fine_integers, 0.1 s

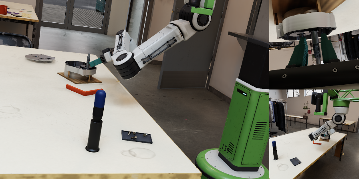R 662 -404 107, 68 -47 -56, 56 83 -1, 30. Base. Camera 1086 1523 553, -32 -91 -27, -94 28 17
66164,-40351,10697,6441,20916,-3480,3019,0,0,0

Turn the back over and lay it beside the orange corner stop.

63600,-38629,12165,6440,20918,-3462,3019,1,-1,0
